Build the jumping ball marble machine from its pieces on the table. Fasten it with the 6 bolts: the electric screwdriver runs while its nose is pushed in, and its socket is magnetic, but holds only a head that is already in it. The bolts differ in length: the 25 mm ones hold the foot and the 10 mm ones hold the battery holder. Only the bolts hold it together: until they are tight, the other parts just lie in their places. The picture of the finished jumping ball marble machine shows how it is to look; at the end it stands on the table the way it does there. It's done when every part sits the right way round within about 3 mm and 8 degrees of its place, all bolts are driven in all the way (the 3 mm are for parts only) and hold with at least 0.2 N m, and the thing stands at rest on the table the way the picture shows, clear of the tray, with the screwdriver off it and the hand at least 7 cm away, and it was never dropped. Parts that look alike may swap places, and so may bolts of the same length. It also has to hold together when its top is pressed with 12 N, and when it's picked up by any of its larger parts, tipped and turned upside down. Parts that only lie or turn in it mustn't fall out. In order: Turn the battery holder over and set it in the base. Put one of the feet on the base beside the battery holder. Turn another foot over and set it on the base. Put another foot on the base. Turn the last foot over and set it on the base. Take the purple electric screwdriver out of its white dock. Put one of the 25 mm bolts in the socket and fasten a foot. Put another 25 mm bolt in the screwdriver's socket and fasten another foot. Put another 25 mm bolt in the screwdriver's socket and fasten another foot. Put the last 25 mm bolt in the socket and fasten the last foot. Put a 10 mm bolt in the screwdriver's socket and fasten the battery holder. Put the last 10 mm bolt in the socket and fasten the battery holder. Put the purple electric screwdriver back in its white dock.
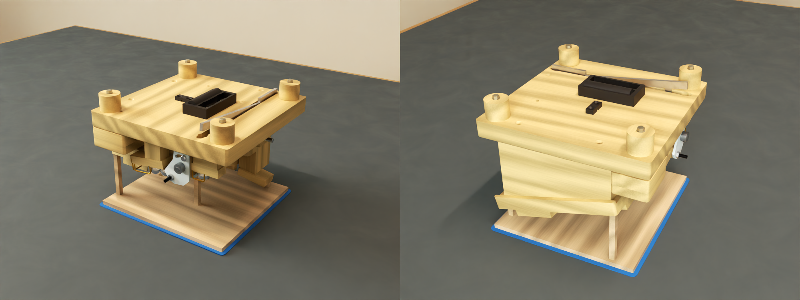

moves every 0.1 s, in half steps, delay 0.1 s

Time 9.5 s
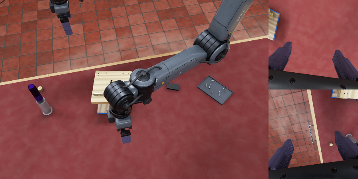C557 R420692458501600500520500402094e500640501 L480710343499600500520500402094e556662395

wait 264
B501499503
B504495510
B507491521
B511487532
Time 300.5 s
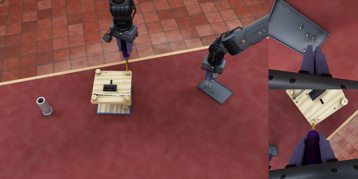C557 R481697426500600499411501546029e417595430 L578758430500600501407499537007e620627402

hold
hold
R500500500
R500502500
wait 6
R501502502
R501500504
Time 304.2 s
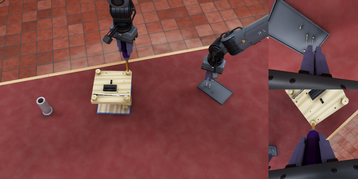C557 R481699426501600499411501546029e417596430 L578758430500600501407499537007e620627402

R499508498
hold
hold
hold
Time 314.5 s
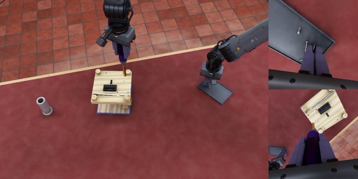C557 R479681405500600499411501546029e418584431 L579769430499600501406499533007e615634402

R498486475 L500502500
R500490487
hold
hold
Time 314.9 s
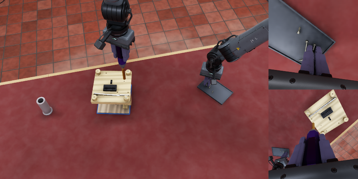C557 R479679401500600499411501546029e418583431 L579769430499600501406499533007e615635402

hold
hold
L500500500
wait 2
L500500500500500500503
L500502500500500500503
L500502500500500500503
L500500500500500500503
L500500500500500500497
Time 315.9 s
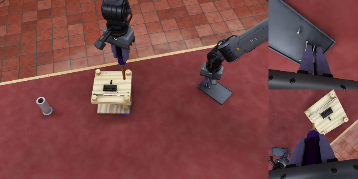C557 R479679401500600499411501546029e418583431 L579769430500600501406499533010e614635402

hold
L500502500500500500490
hold
hold
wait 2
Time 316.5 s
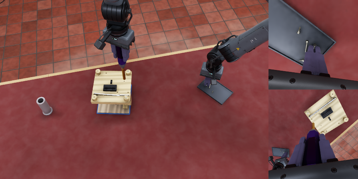C557 R479679401500600499411501546029e418583431 L579769430500600501406499533002e614635402

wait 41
L499498498
L499492498
L495482497501502502500
L485470494500506506500
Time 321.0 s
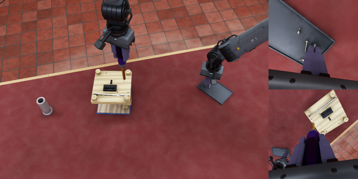C557 R479679401500600499411501546029e418583431 L578767430499600502406499534002e615633402

L469462489501514515500
L448456483502522525500
L432450478500530534500
L422450475497536541500
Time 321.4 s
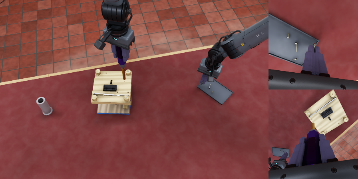C557 R479679401500600499411501546029e418583431 L568757427482598503414483548002e619626401

L416454475494538546500
L408456477492538547500
L404458477488538548500
L405456472484536547500
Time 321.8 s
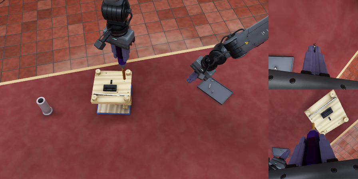C557 R479679401500600499411501546029e418583431 L546746421448585508446460574002e621623401

L407454467482532548500
L409454465480530549500
L409456467478528549500e475520481
L409462467476526548500
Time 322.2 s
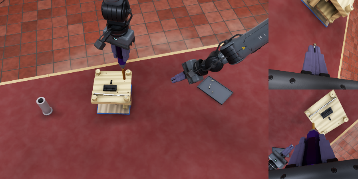C557 R479679401500600499411501546029e418583431 L526737413422562511480460589002e617626398

L407466465472524549500
L403472466470520550500
L403478468469516548500
L402478469469512548500
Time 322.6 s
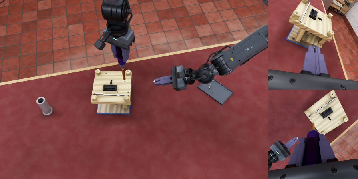C557 R479679401500600499411501546029e418583431 L507731407408536513504476597002e606637395

L404478470470510543500
L410484477474506536500
L421492484481502527500
L432500493490500516500
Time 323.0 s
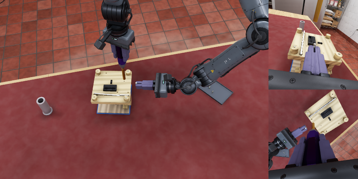C557 R479679401500600499411501546029e418583431 L487728402402512514514498599002e592650397

L447502498496500506500
R500498500 L465500501
L482502502
L492502502
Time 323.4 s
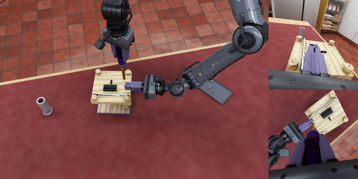C557 R479679401500600499411501546029e418583431 L479728402401509513514500599002e587654397

hold
hold
hold
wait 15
R500502500
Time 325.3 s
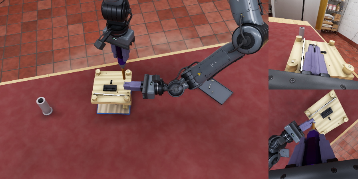C557 R479679402500600499411501546029e418583431 L479728402401509514514500599002e586654397

R498512501
R496522501
R496528501
R498530501
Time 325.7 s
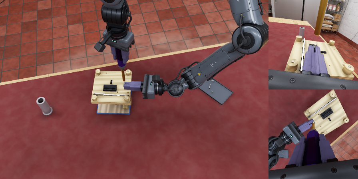C557 R478684402500600499411501546029e418586430 L478728402401509514514500599002e586654397

R498520501
R498512501 L500498500
R498520501
R500526500
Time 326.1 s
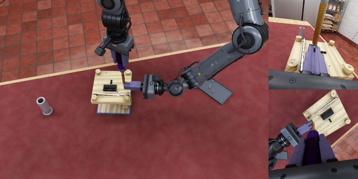C557 R478688402501600499411501546029e418589430 L479729402401510514514500599002e587654397

R498518501
hold
R497500499
R500494500
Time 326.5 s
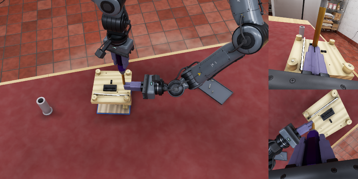C557 R478689402500600499411501546029e418589430 L479729402401510514514500599002e586654397

R500496500
hold
hold
hold
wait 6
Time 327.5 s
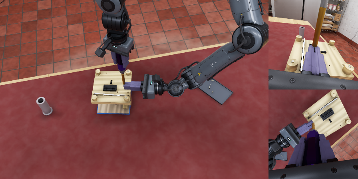C557 R478688402500600499411501546029e418589430 L479729402401510514514500599001e586654397

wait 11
L500500500501500502517
hold
hold
hold
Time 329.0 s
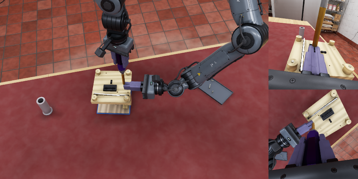C557 R478689402500600499411501546029e418589430 L478728402401509514514500599015e586654397

L502500499
hold
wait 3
L506500500
L515500499
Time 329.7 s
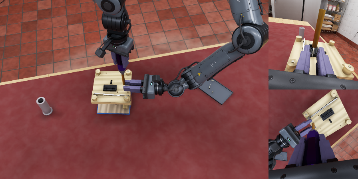C557 R478689402500600499411501546029e418589430 L479728402401509514514500599018e587654397

R492498496 L527498500501500497500
R481500494 L540492502504500492503
R460500488 L558490504511498484500
R442500483 L572492508519496473500
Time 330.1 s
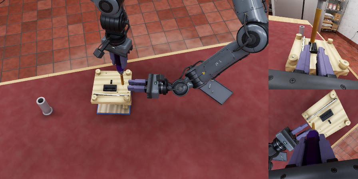C557 R473689401500600499411501546029e415589431 L488727403402515513513495599018e594648395

R423500477 L583504517526494462500e563428486
R407502473 L592516523529490455495
R407504473 L597528527531486452500
R423504477 L605538531533482452494
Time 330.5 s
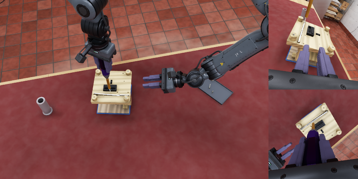C557 R457690396500600499411501546029e405588437 L505729406409539512502474597021e608633394

R443500485e480490515 L605540531530480450504
R459498490 L602538530528476451490
R478498497 L599534527524474452500
L602536528522472451500
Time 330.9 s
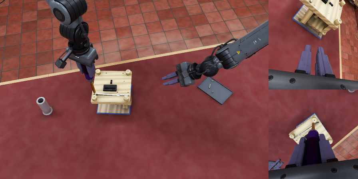C557 R445690393500600499411501546029e401586440 L528737413427568510473458587015e618624398

L604536527520468451500e518474511
L602536530518466452500
L602536530514464451500
L603536532512462452500
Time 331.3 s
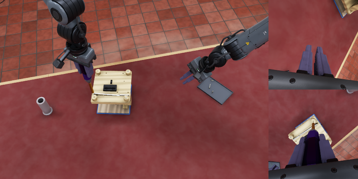C557 R445690393500600499411501546029e401586440 L551745419454589507438463569011e622619401

L600532530508462453500
L600532528504462454504
L588532524502466460500
L571530517500474468500
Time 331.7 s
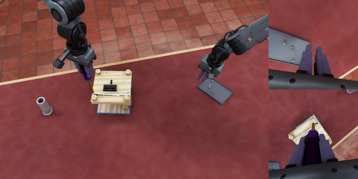C557 R445690393500600499411501546029e401586440 L573752426486599503412486546011e623621402

L547524508500482479500
L524518503498490488500
L511510501498496494497
L503504501
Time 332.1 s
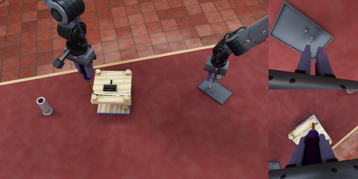C557 R445690393500600499411501546029e401586440 L582757428500600501406499535015e621624402

hold
L497500499500500500507
hold
hold
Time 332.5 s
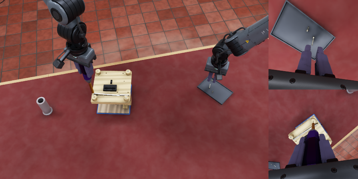C557 R445690393500600499411501546029e401586440 L582758428500600501406500535012e621624402

L500500500
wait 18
R498504501
R497508499
R497510499
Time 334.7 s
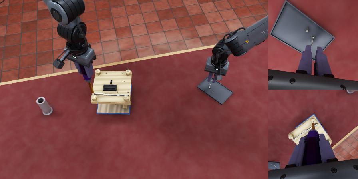C557 R445691393500600499411501546029e401587439 L582758428500600501406500535012e621624402

R499510498
R500508500
R498504501
hold
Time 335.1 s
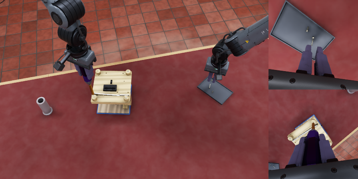C557 R445693393500600499411501546029e401588439 L582758428500600501406500535012e621624402

hold
R500498500
hold
hold
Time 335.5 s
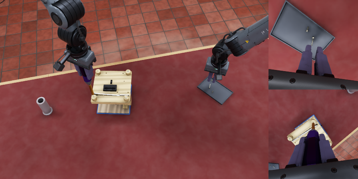C557 R444694393500600499411501546029e401588439 L582758428500600501406500535012e621624402

hold
hold
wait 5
R500502500
R500506500
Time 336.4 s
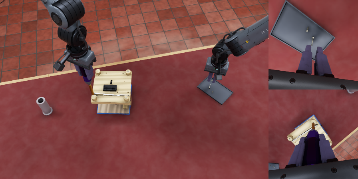C557 R444694393500600499411501546029e401588439 L582758428500600501406500535012e621624402

R501510502
R502510499
R502508499
R500508500
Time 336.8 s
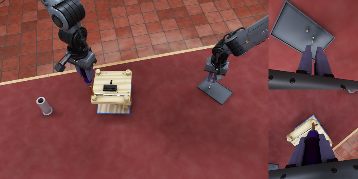C557 R445696393500600499411501546029e402590439 L582758428500600501406500535012e621624402

R500506500
R500504500
hold
R500500500
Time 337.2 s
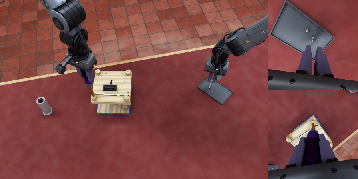C557 R445697393500600499411501546029e402591439 L582757428500600501406500535012e621624402

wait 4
R500500500
R498502501
R498506501
R498508501
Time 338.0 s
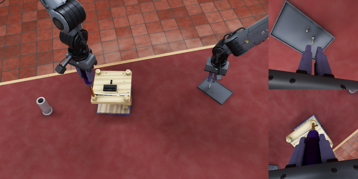C557 R444698393500600499411501546029e402591439 L582757428500600501406500535012e621624402

R500508500
R500508500
R500508500
hold
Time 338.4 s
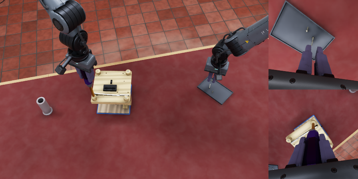C557 R444698393500600499411501546029e402592438 L582758428500600501406500535012e621624402

hold
hold
hold
R498508501
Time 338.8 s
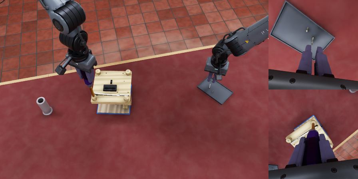C557 R444698393500600499411501546029e402592438 L582758428500600501406500535012e621624402

hold
hold
hold
hold
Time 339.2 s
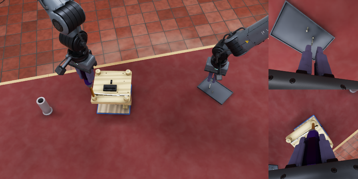C557 R444699393501600499411501546029e402592439 L582758428500600501406500535012e621624402

hold
R499506503
hold
hold
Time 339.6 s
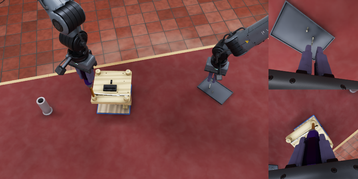C557 R444699393501600499411501546029e402592439 L582758428500600501406500535012e621624402

hold
hold
hold
hold
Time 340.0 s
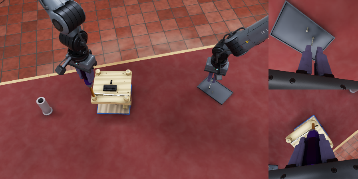C557 R444699393501600499411501546029e402592439 L582758428500600501406500535012e621624402

hold
R500506500
hold
R501506502
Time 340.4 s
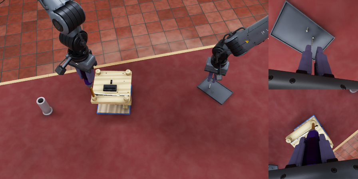C557 R444699393500600499411501546029e402592438 L582758428500600501406500535012e621624402

R501506502
hold
R500506500
hold
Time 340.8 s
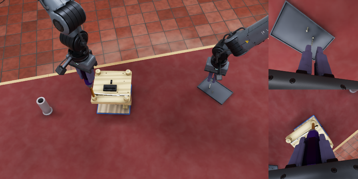C557 R445699393500600499411501546029e402592438 L582758428500600501406500535012e621624402

hold
R500506500
R499506498
hold
